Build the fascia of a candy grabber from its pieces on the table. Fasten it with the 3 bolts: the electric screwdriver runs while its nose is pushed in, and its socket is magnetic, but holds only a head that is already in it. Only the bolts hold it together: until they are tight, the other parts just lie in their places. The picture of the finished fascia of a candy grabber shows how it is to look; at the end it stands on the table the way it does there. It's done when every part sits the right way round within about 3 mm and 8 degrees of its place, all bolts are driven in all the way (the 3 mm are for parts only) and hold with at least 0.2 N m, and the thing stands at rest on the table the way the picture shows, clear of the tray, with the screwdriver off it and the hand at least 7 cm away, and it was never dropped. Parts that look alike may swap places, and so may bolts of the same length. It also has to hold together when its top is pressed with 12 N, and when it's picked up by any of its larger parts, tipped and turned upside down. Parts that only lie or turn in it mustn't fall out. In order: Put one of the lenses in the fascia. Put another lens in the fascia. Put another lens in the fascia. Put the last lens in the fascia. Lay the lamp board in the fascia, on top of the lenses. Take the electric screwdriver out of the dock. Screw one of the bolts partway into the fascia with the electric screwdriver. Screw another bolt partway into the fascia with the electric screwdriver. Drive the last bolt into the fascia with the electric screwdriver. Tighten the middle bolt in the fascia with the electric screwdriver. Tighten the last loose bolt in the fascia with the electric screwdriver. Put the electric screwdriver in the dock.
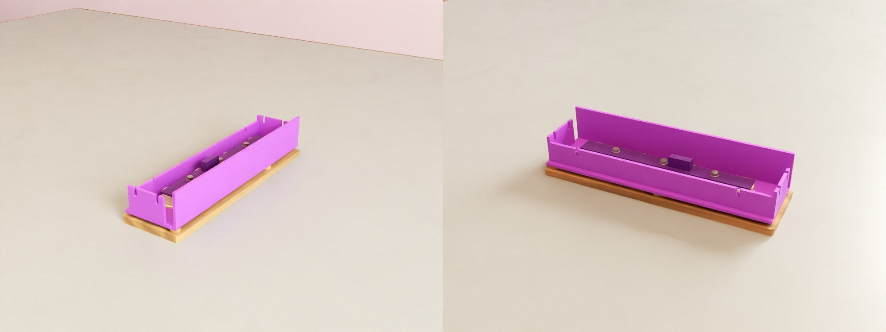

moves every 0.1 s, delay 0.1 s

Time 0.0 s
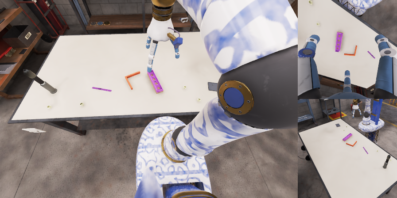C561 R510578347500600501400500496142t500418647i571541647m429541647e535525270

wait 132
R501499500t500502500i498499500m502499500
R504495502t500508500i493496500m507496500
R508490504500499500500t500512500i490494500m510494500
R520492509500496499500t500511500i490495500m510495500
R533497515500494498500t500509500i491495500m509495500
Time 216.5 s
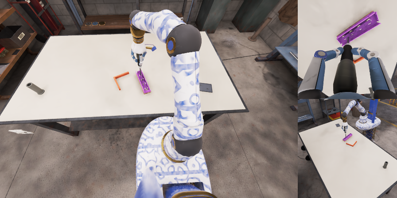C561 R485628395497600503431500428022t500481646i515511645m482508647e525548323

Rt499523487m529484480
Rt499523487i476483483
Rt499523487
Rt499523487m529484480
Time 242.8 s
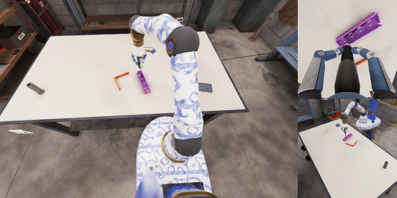C561 R486633395500600501431500428022t500481646i517510646m483510646e525551326

R500504500t499523487
R500504500t499523487
Rt499523487
R501503500t499523487
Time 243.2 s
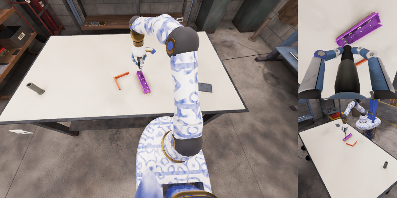C561 R486634395500600501431500428022t500481646i517510646m483510646e525551326

Rt499523487
R500503500t499523487m528481480
Rt499523487
Rt499523487
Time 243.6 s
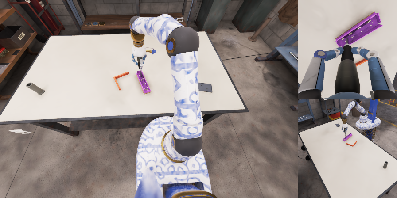C561 R486634395499600501431500428022t500481646i516510646m483510646e525551326

Rt499523487
Rt499523487
Rt499523487
R500502500t499523487
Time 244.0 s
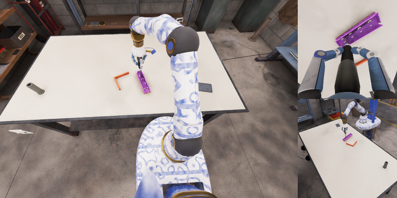C561 R486634395500600501431500428022t500481646i517509646m483510646e525551326

R500499500t499523487
R500498500t499523487i475485483
R500499500t499523487
Rt499523487
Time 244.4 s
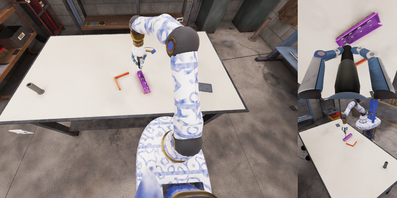C561 R486634395500600501431500428022t500481646i517509646m483510646e525551326

Rt499523487
Rt499523487
Rt499523487
Rt499523487
Rt499523487
Rt499523487
Rt499523487
Rt499523487
Rt499523487
Rt499523487m528481479
Rt499523487
Rt499523487
Rt499523487
Rt499523487
Rt499523487
Rt499523487i475485484
Rt499523487
Rt499523487
Rt499523487
Rt499523487
Rt499523487
Rt499523487
Rt499523487
Rt499523487
Rt499523487
Rt499523487
Rt499523487
Rt499523487
Rt499523487i475486484
Rt499523487
Rt499523487
Rt499523487
Rt499523487i475485484
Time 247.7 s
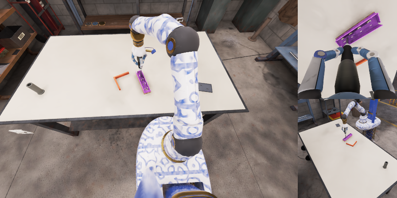C561 R486634395500600501431500428023t500481646i516510646m483510646e525551326

Rt499523487
Rt499523487
Rt499523487
Rt499523487
Rt499523487
R502500500500500501500t499523487
R509500501500500507500t499523487
R516500501499500512500t499523487
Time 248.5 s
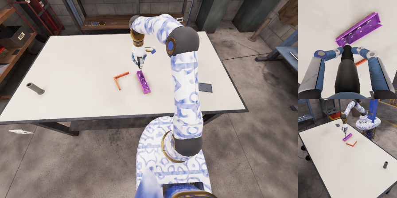C561 R486634395499600501431500428023t500481646i516510646m483510646e526551326

R521502501498500516500t499523487
R521503501498500517500t499523487m527481480
R522505501499500518500t499523487
R522507501499500518500t499523487
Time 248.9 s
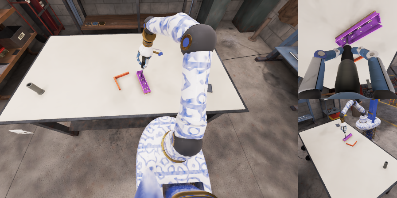C561 R493634395479598499433485428023t500481646i516510646m483510646e538549325

R521508501498500518500t499523487
R518508502498500516500t499523487
R511504501499500510500t499523487m528482480
R504498500t499523487i476484484
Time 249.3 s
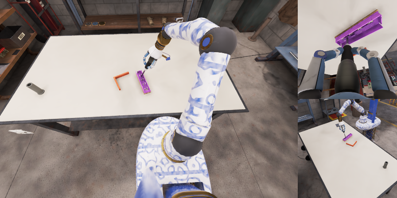C561 R500637396455589498438468428023t500481646i516510646m482509646e552551325

R499491499500500498500t499523487m529482479
R497485499501500495500t499523487i476483484
R494477499501500491500t499523487m529483479
R494472499500501489500t499523487
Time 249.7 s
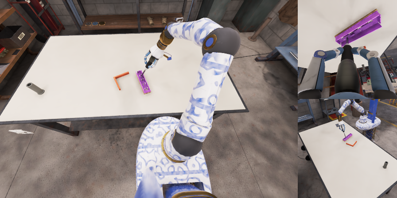C561 R501634396455589498438468428023t500481646i516510646m482509646e553550324

R499474497500505490500t499523487
R507479494499509492500t499523487
R513487492498514494500t499523487m528481479
R515494492497517496500t499523487i475485483
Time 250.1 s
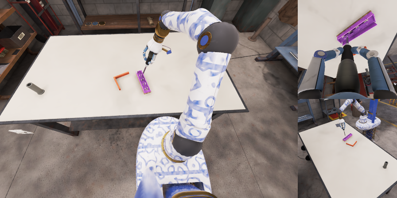C561 R501624394468595500430476433023t500481646i517509646m483510646e546545319

R516498492497518496500t499523487
R517498493497518496500t499523487
R516497493497518496500t499523487
R516498494497518496500t499523487i474486484
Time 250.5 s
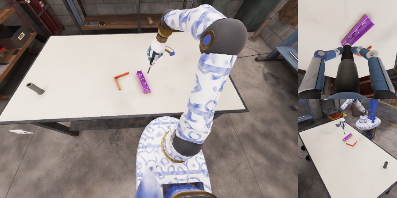C561 R508623391474596504414479454023t500481646i517509646m484510646e545540313

R516498494497518496500t499523487
R516498495497518496500t499523487m528480479
R516498495497518496500t499524487
R515498495497518496500t499523487
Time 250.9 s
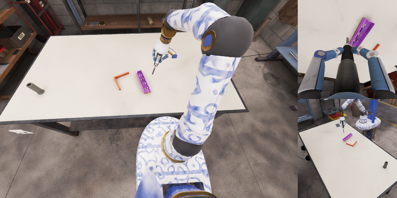C561 R515623389481598506404482480022t500481646i517509646m483510646e543537309

R515499495497518496500t499523487
R514499496497518496500t499523487m528480479
R514498497497518496500t499523487
R515497497497518496500t499523487
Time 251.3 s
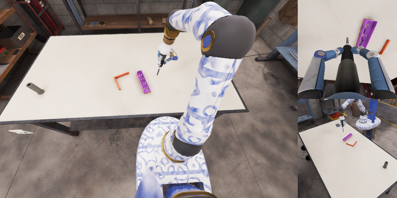C561 R521623387487599506401487507022t500481646i517509646m483510646e542536307

R516498497498518496500t499523487
R516499497498518496500t499523487
R516499497497518496500t499523487
R516498498497518497500t499523487
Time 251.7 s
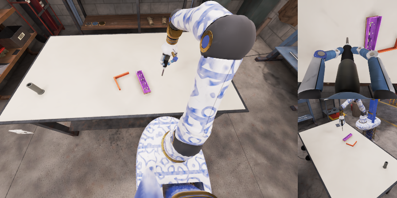C561 R528622386494600505406493533022t500481646i517509646m483510646e541535306

R516498499497518497500t499523487
R517498499498518497500t499523487
R518499498499518498500t499523487
R520500496499519499500t499523487m527480479
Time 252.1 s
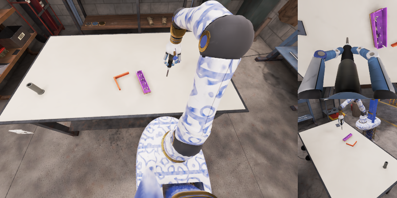C561 R536622385500600502420499560022t500481646i517509646m483510646e541535306

R521499495500519500500t499523487
R521499496500518500500t499523487
R521498496500518500500t499523488m527481480
R521499496500519499500t499523488
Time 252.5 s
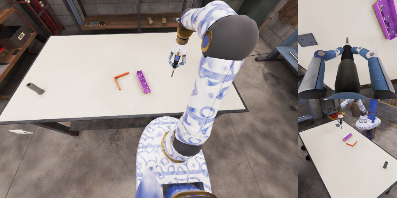C561 R544622383500600502437499577022t500481646i517509646m483510646e542535305

R522498495500519499500t499523488i475486484
R521499494500518500500t499523487
R521499495500519500500t499523487
R521498496500519500500t499524487
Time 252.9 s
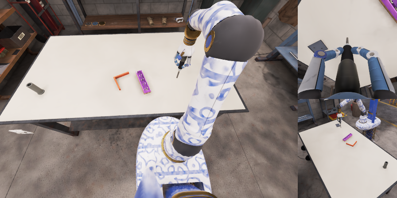C561 R554622381501600501463499593022t500481646i517509646m483510646e543534303

R521498496500519500500t499524487
R520498496500518500500t499523487
R521498496500518500500t499523487
R521498496500519500500t499523487
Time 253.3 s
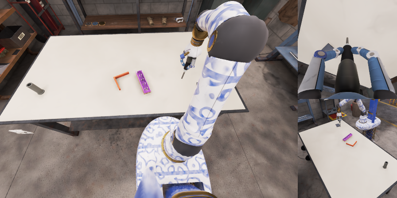C561 R562622380501600501487499599022t500481646i517510646m483510646e544534303

R522499495500519500500t499523487
R522499496500519499500t499523487
R522499496500519499500t499523487
R521499496500518500500t499523487
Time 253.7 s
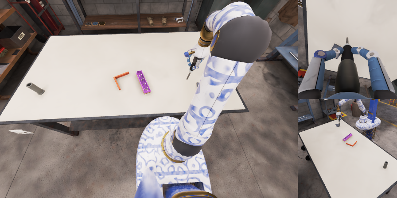C561 R571622378501600501515499599022t500481646i517510646m483510646e546534304

R520501496500518500500t499523487
R518505496500517500500t499523487
R514513497500511500500t499523487
R512520498t499523487
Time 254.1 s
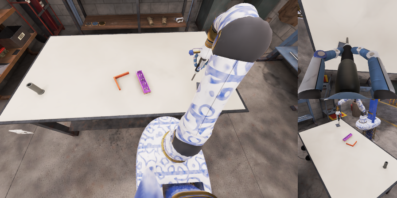C561 R579623376501600500540499592022t500481646i517510646m483510646e548535305

R509521498t499523487
R506517499t499523487
R503509499t499523487
Rt499523487
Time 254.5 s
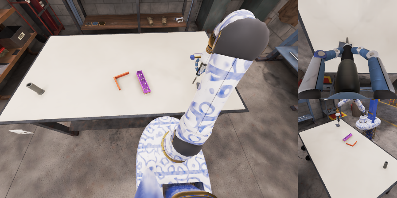C561 R583632375501600500544499590022t500481646i517510646m483510646e550537308

Rt499523487
Rt499523487
Rt499523487
Rt499523487
Rt499523487
Rt499523487
Rt499523487
Rt499523487
Rt499523487 B500493500
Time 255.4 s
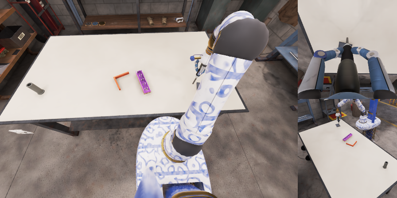C561 R584632375501600500543499590022t500481646i517510646m483510646e550537308

Rt499523487 B500481500
Rt499523487 B500468500
Rt499523487 B500460500
Rt499523487 B500459501
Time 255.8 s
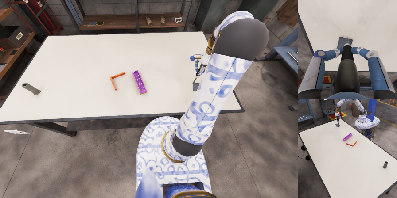C561 R584632375502600500543499590022t500481646i517510646m483510646e548537308

Rt499523487 B500465501
Rt499523487 B500477500
Rt499523487
Rt499523487
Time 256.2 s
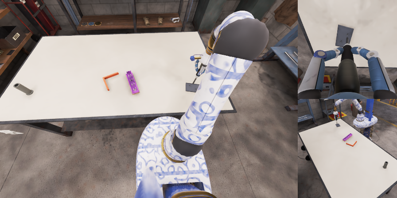C561 R583632375501600500543499590022t500481646i517510646m483510646e550537308

Rt499523487
Rt499523487
Rt499523487
Rt499523487
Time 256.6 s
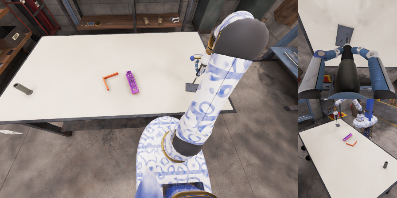C561 R584632375501600500543499590022t500481646i517510646m483510646e550537308

Rt499523487
Rt499523487
Rt499523487
Rt499523487
Rt499523487
Rt499523487
Rt499523487
Rt499523487
Rt499523487
Rt499523487
Rt499523487
Rt499523487
Rt499523487
Rt499523487
Rt499523487
Rt499523487
Rt499523487
Rt499523487
Rt499523487
Rt499523487
Rt499523487
Rt499523487
Rt499523487
Rt499523487
Rt499523487
Rt499523487
Rt499523487
Rt499523487
Rt499523487
Rt499523487
Rt499523487
Rt499523487
Rt499523487
Rt499523487
Rt499523487
Rt499523487
Rt499523487
Rt499523487
Rt499523487
Rt499523487
Rt499523487
Rt499523487
Rt499523487
Rt499523487
Rt499523487
Rt499523487
Rt499523487
Rt499523487
Rt499523487
Rt498523487
Rt498523487
Rt498523487
Rt498523487
Rt498523487
Rt498523487
Rt498523487
Rt498523487
Rt498523487
Rt498523487
Rt498523487
Rt498523487
Rt498523487
Rt498523487
Rt498523487
Rt498523487i476486484
Rt498523487
Rt498523487
Rt498523487
Rt498523487
Rt498523487
Rt498523487
Rt498523487
Rt498523487
Rt498523487
Rt498523487
Rt498523487
Rt498523487
Rt498523487
Rt498523487
Rt498523487
Rt498523487
Rt498523487
Rt498523487
Rt498523487
Rt498523487
Rt498523487
Rt498523487
Rt498523487
Rt498523487
Rt498523487
Rt498523487
Rt498523487
Rt498523487
Rt498523487
Rt498523487
Rt498523487
R501500499t498523487
R504503498t498523487
R507507497500500499500t498523487
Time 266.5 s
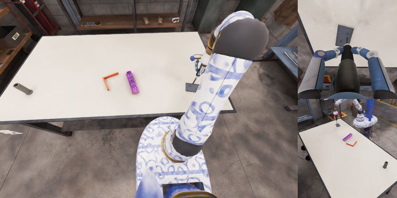C561 R584633375501600500543499590022t500481646i517509646m483510646e551538308

R507507498t498523487
R504506498t498523487
R502505499t498523487
R501505499t498523487
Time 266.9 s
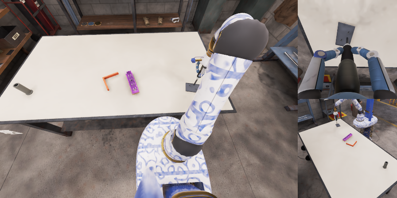C561 R586636374502600500543499590022t500481646i517509646m483510646e551538309

R501504500t498523487
R500503500t498523487
R499503500t498523487
R499503500t498523487
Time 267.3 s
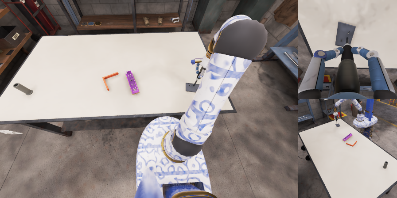C561 R587638374502600500543499590022t500481646i517509646m483510646e552539310

Rt498523487
Rt498523487
Rt498523488m527480480
R500499500t498523488
Rt498523488
Rt498523488i476487484
Rt498523488
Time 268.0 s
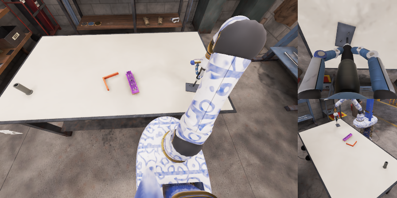C561 R586639374502600500543499590022t500481646i517509646m483509646e552539310

Rt498523487m527481480
Rt498523487
Rt498523487i476486484
Rt498523487
